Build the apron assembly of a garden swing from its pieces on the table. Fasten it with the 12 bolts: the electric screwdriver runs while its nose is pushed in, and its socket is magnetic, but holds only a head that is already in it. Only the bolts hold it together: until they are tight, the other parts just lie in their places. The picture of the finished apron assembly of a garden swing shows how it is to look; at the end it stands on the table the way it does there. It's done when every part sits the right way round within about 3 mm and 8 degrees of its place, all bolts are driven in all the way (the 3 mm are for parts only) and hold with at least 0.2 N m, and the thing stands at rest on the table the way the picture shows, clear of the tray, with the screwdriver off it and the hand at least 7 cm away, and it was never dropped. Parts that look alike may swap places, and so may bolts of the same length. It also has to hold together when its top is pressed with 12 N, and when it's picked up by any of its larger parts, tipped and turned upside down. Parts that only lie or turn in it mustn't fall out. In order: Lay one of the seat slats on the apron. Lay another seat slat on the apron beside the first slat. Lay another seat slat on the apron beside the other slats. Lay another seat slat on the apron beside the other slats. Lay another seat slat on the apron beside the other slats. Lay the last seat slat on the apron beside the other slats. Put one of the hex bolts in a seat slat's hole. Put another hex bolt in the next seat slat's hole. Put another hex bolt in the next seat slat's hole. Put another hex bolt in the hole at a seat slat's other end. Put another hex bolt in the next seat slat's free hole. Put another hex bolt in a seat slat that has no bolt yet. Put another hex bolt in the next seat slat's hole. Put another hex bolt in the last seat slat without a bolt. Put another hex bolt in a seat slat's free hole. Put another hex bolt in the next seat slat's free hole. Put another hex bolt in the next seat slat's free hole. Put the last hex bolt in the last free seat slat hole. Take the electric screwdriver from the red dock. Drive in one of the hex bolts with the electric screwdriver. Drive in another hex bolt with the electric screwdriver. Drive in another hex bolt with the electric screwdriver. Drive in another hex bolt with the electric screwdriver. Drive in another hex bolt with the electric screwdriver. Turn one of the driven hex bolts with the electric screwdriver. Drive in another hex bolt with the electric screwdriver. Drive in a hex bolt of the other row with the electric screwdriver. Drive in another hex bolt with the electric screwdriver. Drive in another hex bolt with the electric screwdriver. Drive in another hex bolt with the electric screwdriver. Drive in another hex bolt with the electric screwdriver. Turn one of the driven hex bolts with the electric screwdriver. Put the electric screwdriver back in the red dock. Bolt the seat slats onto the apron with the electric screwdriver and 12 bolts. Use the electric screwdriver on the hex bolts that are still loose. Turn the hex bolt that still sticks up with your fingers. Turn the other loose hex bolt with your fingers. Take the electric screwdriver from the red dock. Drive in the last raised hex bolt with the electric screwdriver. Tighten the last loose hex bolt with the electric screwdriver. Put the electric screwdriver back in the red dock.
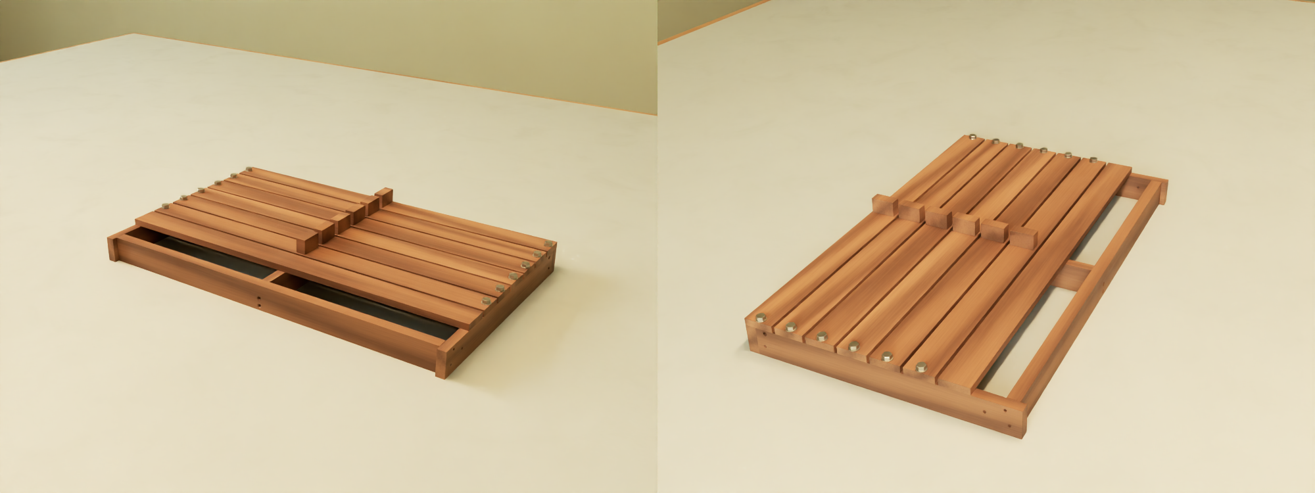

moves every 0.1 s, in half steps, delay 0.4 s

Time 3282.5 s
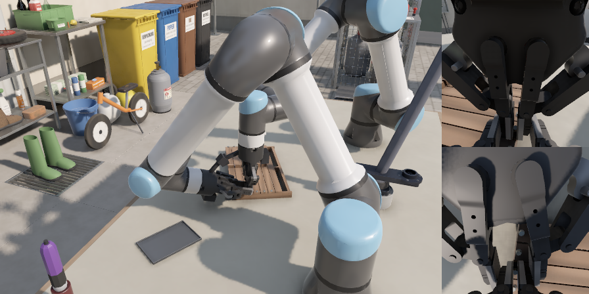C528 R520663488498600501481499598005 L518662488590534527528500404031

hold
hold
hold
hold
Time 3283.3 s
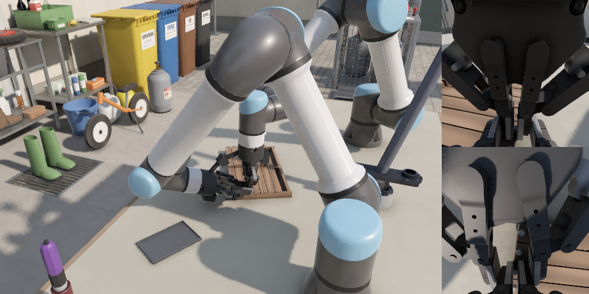C528 R520663488498600501480499598005 L518662488590534526528500404031

hold
hold
hold
hold
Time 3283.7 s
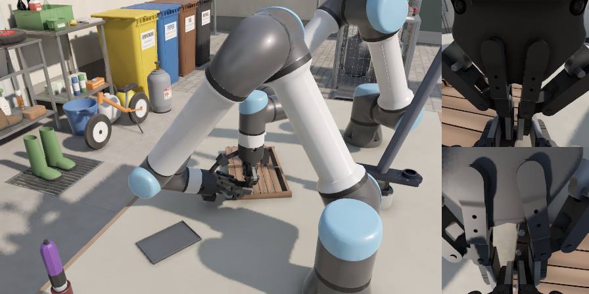C528 R520663488498600501480499598005 L518662488590534526528500404031

hold
hold
hold
hold
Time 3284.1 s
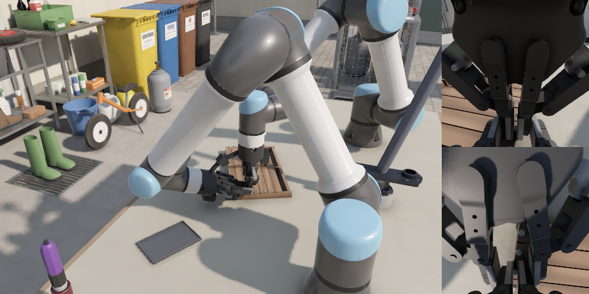C528 R520663488498600501480499598005 L518662488590534526528500404031

hold
hold
hold
hold
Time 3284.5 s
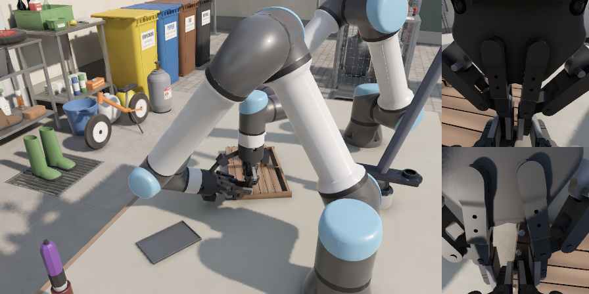C528 R520663488498600501480499598005 L518662488590533526528500404031

hold
hold
hold
hold
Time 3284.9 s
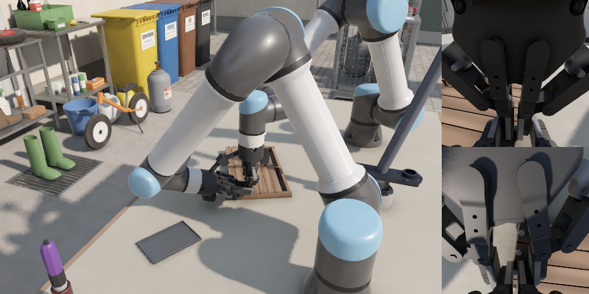C528 R520663488498600501480499598005 L518662488590533526528500404031

hold
hold
hold
hold
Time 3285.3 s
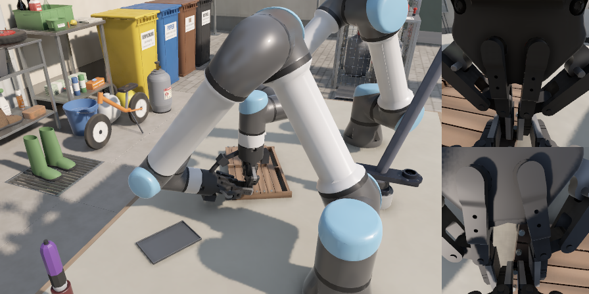C528 R520663488498600501480499598005 L518662488590534526528500404031

hold
hold
hold
hold
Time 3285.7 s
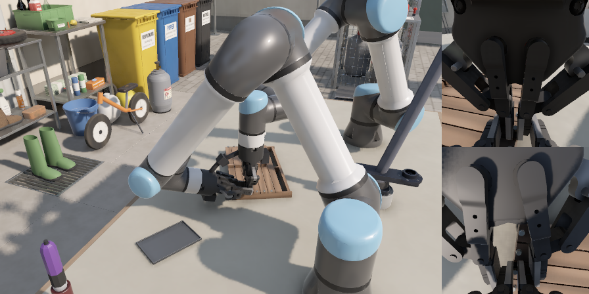C528 R520663488498600501480499598005 L518662488590533526528500404031

hold
hold
hold
hold
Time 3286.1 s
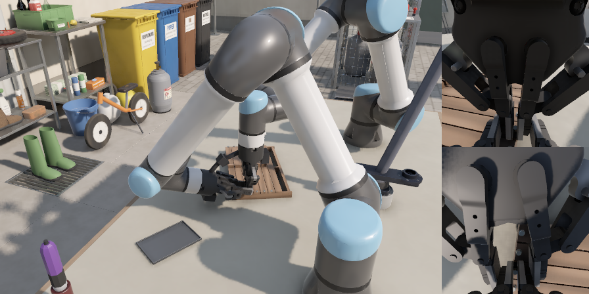C528 R520663488498600501480499598005 L518662488590534526528500404031

hold
hold
hold
hold
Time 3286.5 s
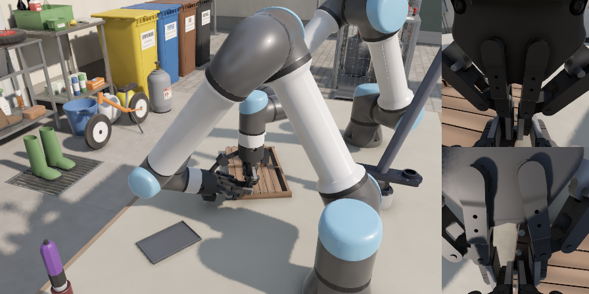C528 R520663488498600501480499598005 L518662488590534526528500404031

hold
hold
hold
hold
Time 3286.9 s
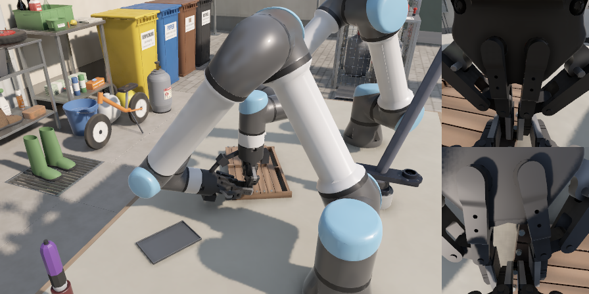C528 R520663488498600501480499598005 L518662488591533526528500404031

hold
hold
hold
hold
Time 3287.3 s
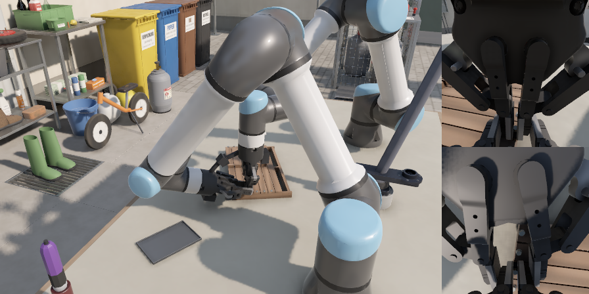C528 R520663488498600501480499598005 L518662488591533526528500404031

hold
hold
hold
hold
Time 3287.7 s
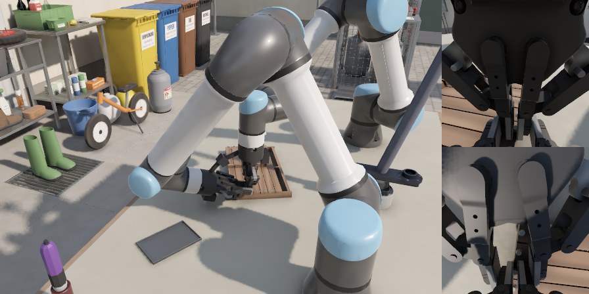C528 R520663488498600501480499598005 L518662488591533526528500404031

hold
hold
hold
hold
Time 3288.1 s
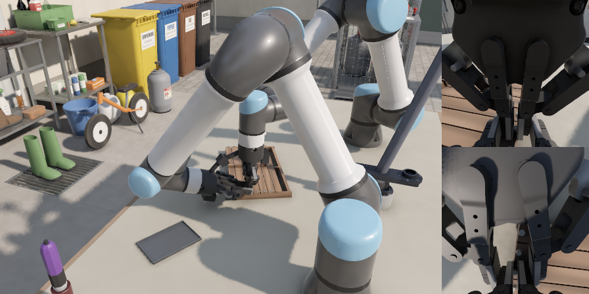C528 R520663488498600501480499598005 L518662488591533526528500404031

hold
hold
hold
hold
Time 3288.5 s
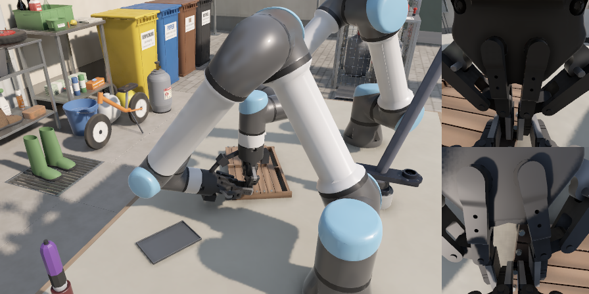C528 R520663488498600501480499598005 L518662488591533526528500404031

hold
hold
hold
hold
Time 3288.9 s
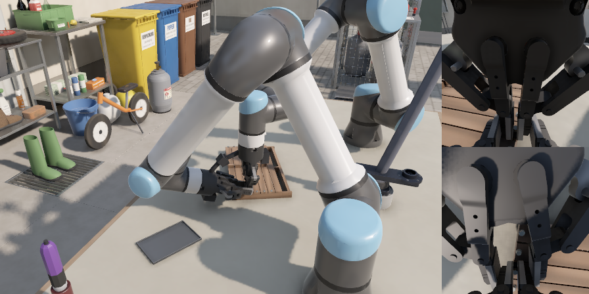C528 R520663488498600501480499598005 L518662488591533526528500404031

hold
hold
hold
hold
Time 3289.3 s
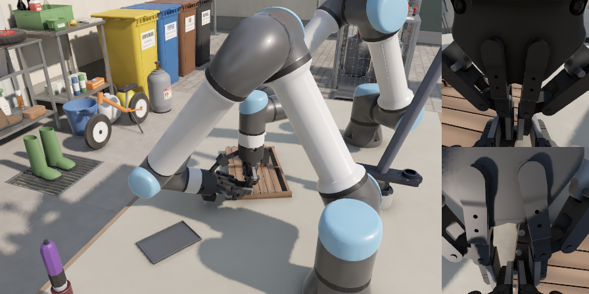C528 R520663488498600501480499598005 L518662488591533526528500404031

hold
hold
hold
hold
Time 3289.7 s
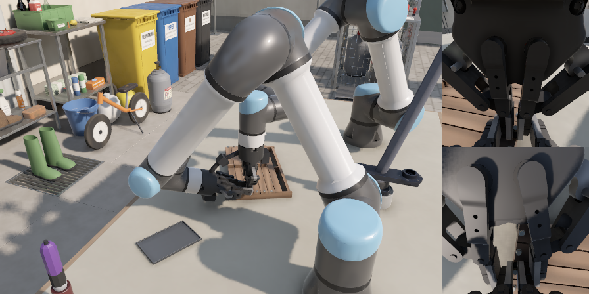C528 R520663488498600501480499598005 L518662488591533526528500404031

hold
hold
hold
hold
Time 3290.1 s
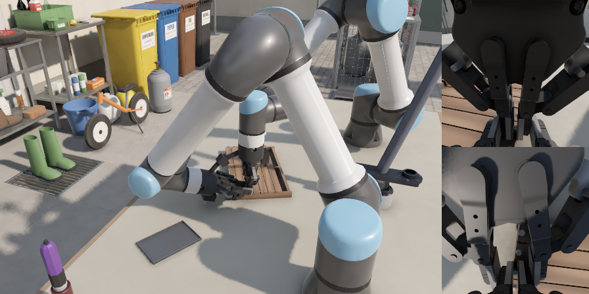C528 R520663488498600501480499598005 L518662488591533526528500404031

hold
hold
hold
hold
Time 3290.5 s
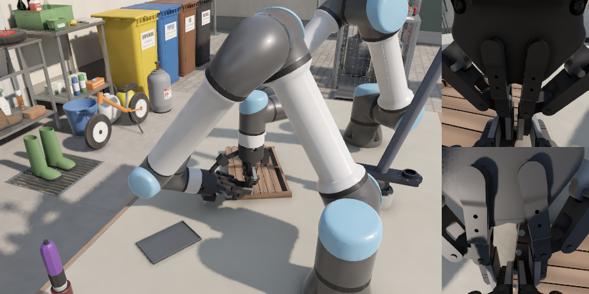C528 R520663488498600501480499598005 L518662488591533526528500404031

hold
hold
hold
hold
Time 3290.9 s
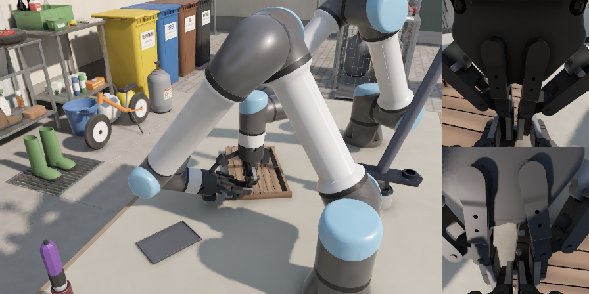C528 R520663488498600501480499598005 L518662488591534526528500404031

hold
hold
hold
hold
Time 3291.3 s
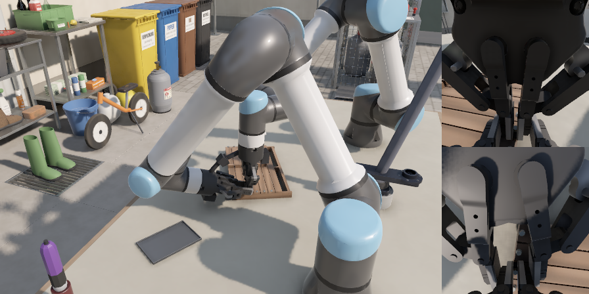C528 R520663488498600501480499598005 L518662488591533526528500404031

hold
hold
hold
hold
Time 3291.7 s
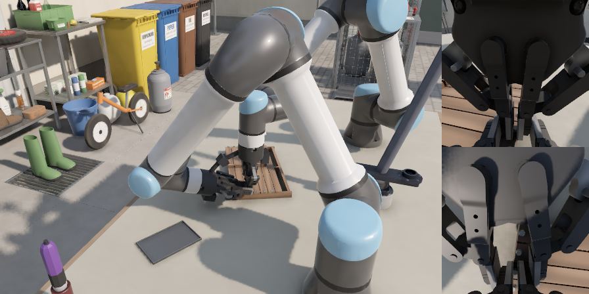C528 R520663488498600501480499598005 L518662488591533526528500404031

hold
hold
hold
hold
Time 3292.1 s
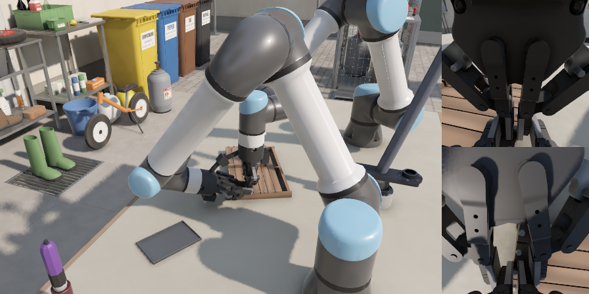C528 R520663488498600501480499598005 L518662488591533526528500404031

hold
hold
hold
hold
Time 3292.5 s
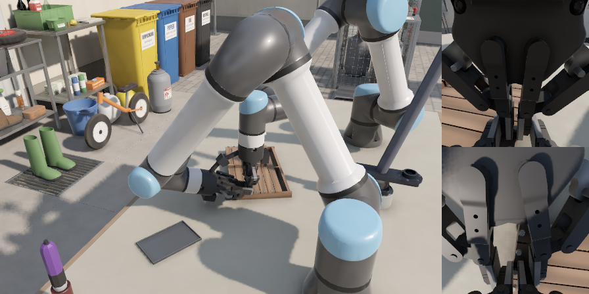C528 R520663488498600501480499598005 L518662488591533526528500404031

hold
hold
hold
hold
